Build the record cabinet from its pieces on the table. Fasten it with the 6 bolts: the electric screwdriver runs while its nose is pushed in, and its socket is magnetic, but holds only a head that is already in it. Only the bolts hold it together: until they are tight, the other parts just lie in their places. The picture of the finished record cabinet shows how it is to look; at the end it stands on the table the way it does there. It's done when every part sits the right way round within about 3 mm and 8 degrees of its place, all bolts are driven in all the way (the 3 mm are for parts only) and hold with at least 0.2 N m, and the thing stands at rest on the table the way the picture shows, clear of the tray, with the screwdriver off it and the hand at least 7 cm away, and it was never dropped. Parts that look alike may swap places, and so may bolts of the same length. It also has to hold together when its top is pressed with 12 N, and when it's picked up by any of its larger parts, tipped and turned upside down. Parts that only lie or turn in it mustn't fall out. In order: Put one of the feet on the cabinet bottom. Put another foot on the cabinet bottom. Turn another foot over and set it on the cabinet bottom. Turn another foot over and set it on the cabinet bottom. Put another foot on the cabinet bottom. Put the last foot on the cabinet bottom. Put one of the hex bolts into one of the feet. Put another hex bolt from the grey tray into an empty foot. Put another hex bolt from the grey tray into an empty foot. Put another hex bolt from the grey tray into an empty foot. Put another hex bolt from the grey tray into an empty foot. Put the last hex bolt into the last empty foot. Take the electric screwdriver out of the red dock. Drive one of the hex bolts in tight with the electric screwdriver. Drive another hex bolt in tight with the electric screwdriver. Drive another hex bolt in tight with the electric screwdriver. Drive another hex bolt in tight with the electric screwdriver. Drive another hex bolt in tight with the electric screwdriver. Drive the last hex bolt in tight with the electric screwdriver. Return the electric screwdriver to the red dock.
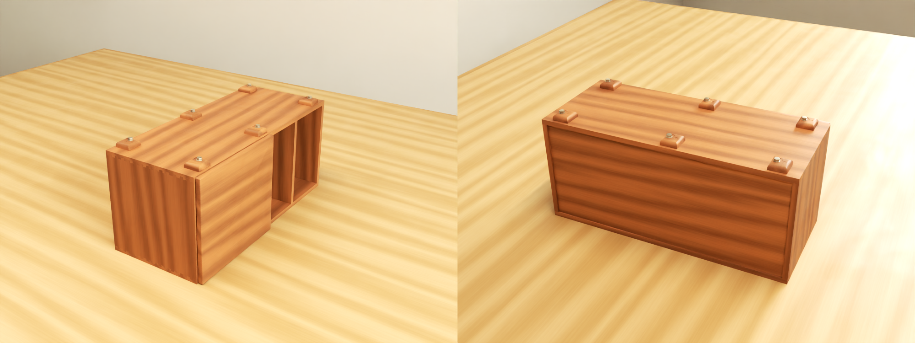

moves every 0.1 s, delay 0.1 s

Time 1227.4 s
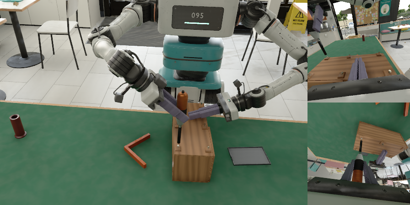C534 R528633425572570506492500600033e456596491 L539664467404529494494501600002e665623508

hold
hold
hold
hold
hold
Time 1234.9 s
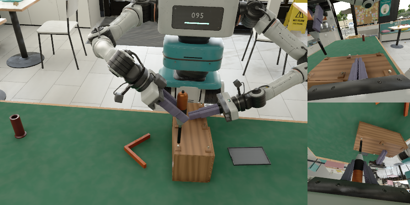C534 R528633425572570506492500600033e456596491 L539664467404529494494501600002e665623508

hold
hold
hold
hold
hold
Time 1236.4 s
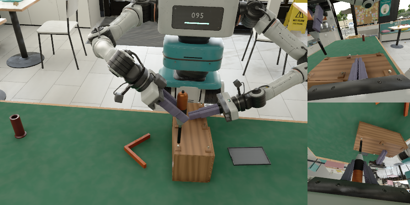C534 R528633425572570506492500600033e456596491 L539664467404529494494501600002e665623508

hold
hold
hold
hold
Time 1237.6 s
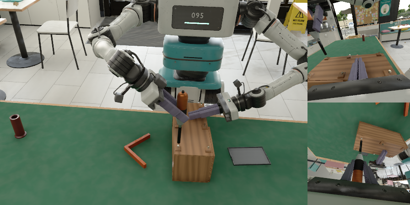C534 R528633425572570506492500600033e456596491 L539664467404529494494501600002e665623508

hold
hold
hold
hold
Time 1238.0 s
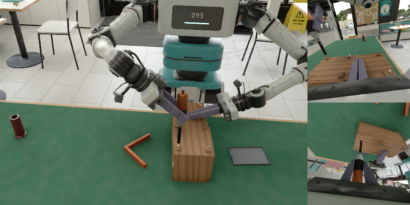C534 R528633425572570506492500600033e456596491 L539664467404529494494501600002e665623508

hold
hold
hold
hold
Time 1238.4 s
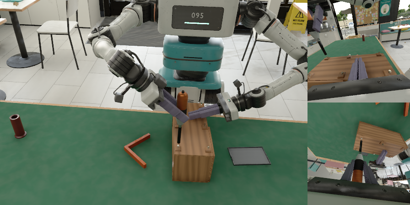C534 R528633425572570506492500600033e456596491 L539664467404529494494501600002e665623508

hold
hold
hold
hold
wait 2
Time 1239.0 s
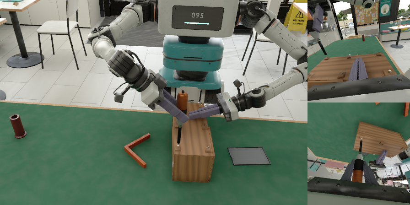C534 R528633425572570506492500600033e456596491 L539664467404529494494501600002e665623508

hold
hold
hold
hold
hold
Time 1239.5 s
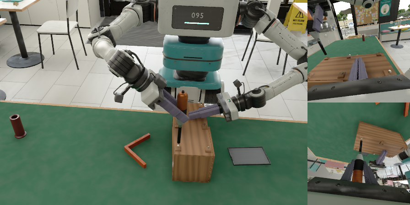C534 R528633425572570506492500600033e456596491 L539664467404529494494501600002e665623508

hold
hold
hold
hold
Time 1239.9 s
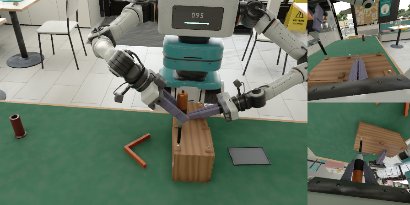C534 R528633425572570506492500600033e456596491 L539664467404529494494501600002e665623508

hold
hold
hold
hold
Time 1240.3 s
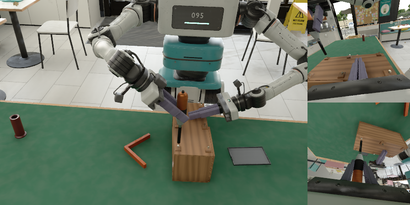C534 R528633425572570506492500600033e456596491 L539664467404529494494501600002e665623508

hold
hold
hold
hold
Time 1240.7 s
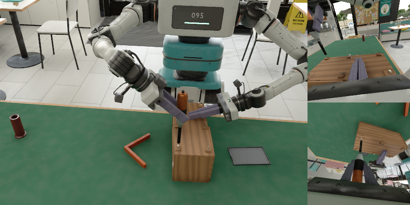C534 R528633425572570506492500600033e456596491 L539664467404529494494501600002e665623508

hold
hold
hold
hold
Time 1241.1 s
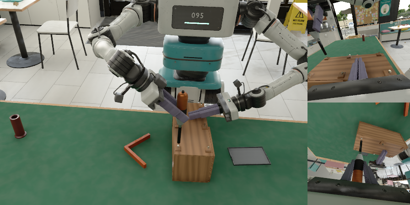C534 R528633425572570506492500600033e456596491 L539664467404529494494501600002e665623508

hold
hold
hold
hold
hold
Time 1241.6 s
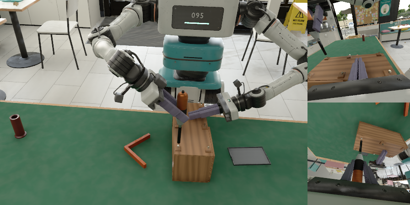C534 R528633425572570506492500600033e456596491 L539664467404529494494501600002e665623508

hold
hold
hold
hold
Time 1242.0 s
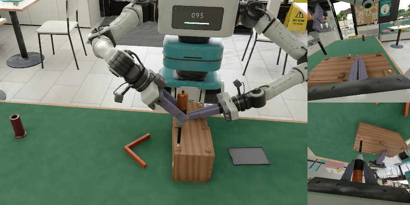C534 R528633425572570506492500600033e456596491 L539664467404529494494501600002e665623508

hold
hold
hold
hold
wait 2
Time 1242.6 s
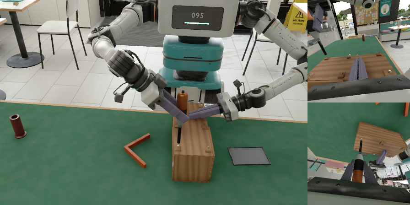C534 R528633425572570506492500600033e456596491 L539664467404529494494501600002e665623508

hold
hold
hold
hold
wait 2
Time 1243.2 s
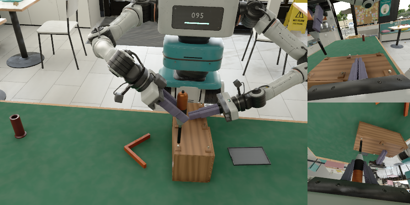C534 R528633425572570506492500600033e456596491 L539664467404529494494501600002e665623508

hold
hold
hold
hold
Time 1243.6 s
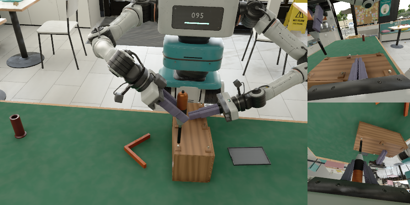C534 R528633425572570506492500600033e456596491 L539664467404529494494501600002e665623508

hold
hold
hold
hold
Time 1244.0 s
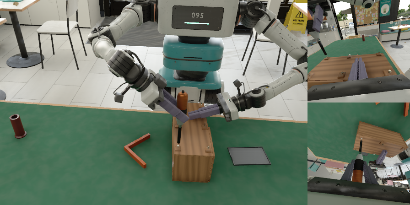C534 R528633425572570506492500600033e456596491 L539664467404529494494501600002e665623508

hold
hold
hold
hold
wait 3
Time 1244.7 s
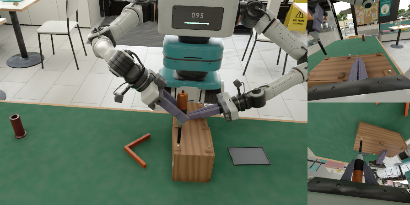C534 R528633425572570506492500600033e456596491 L539664467404529494494501600002e665623508

hold
hold
hold
hold
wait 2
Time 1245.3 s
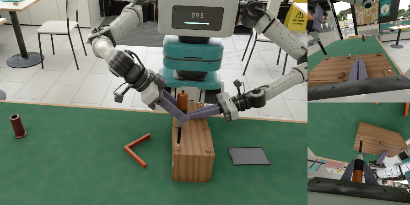C534 R528633425572570506492500600033e456596491 L539664467404529494494501600002e665623508

hold
hold
hold
hold
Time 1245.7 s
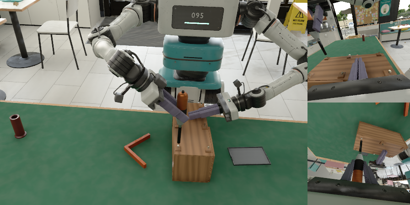C534 R528633425572570506492500600033e456596491 L539664467404529494494501600002e665623508

hold
hold
hold
hold
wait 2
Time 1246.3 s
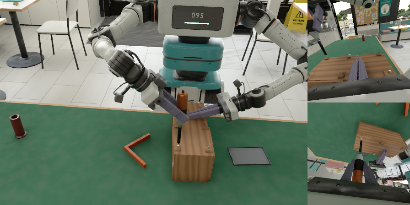C534 R528633425572570506492500600033e456596491 L539664467404529494494501600002e665623508

hold
hold
hold
hold
hold
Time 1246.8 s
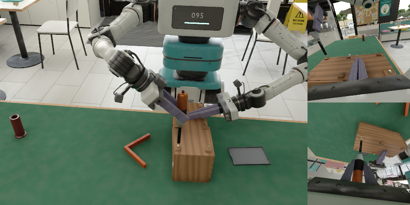C534 R528633425572570506492500600033e456596491 L539664467404529494494501600002e665623508

hold
hold
hold
hold
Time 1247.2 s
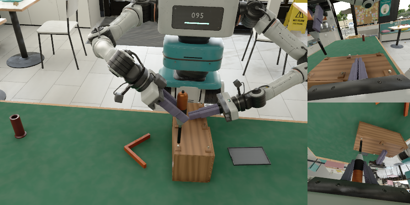C534 R528633425572570506492500600033e456596491 L539664467404529494494501600002e665623508

hold
R500502499
R499504500500500499500
R498504500
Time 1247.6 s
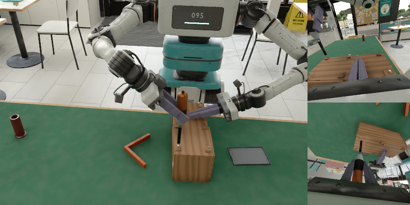C534 R528633425572570506492500600033e456597491 L539664467404529494494501600002e665623508

R498503499
R500503499
hold
R500502499
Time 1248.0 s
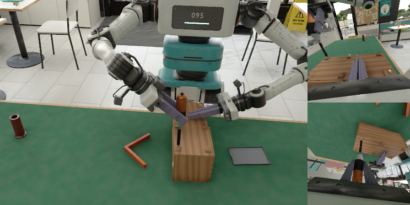C534 R528635425572569506492500600033e455598491 L539664467404529494494501600002e665623508

R499502499
R499502499
R500502499
R500502500
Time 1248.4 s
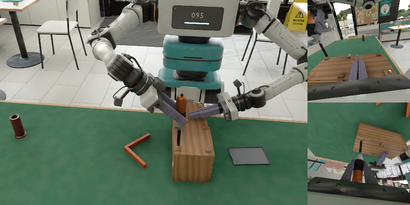C534 R527636425572569506492500600033e455598491 L539664467404529494494501600002e665623508

R500502500
R499503499
R499504499
R499506499
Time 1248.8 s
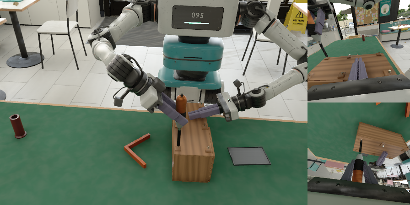C534 R528636426572569506492500600033e455598491 L539664467404529494494501600002e665623508

R499506500
R498506500
R498507499
R498506499
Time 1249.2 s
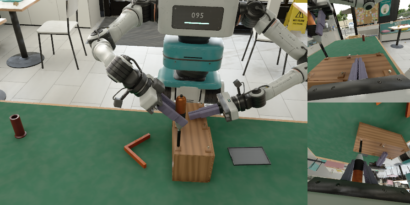C534 R527637426573568506492501600033e455599492 L539664467404529494494501600002e665623508

R498506499
R498507499
hold
hold
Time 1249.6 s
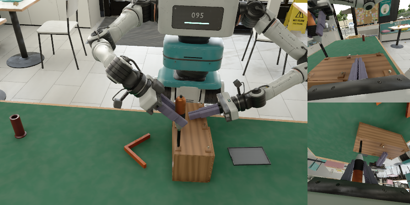C534 R527637426573568506492500600033e455599492 L539664467404529494494501600002e665623508

hold
hold
hold
hold
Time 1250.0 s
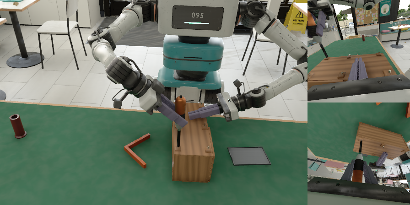C534 R527637426573568506492500600033e455599492 L539664467404529494494501600002e665623508

hold
hold
hold
R498507499
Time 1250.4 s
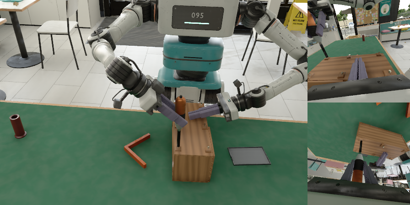C534 R527637426573568506492500600033e455599492 L539664467404529494494501600002e665623508

R498509499
R497509499
hold
R498508499
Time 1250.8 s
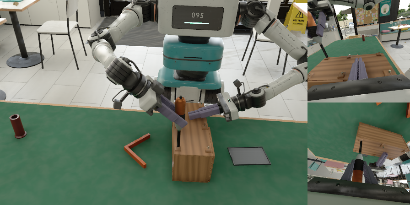C534 R527638426573568506492500600033e455600492 L539664467404529494494501600002e665623508

R498509499
hold
hold
hold
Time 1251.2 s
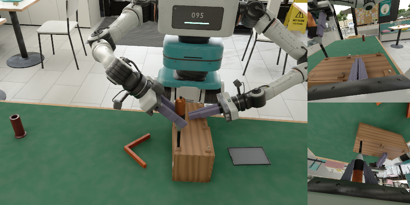C534 R527638426573568506492500600033e455600492 L539664467404529494494501600002e665623508

R498509499
hold
hold
hold
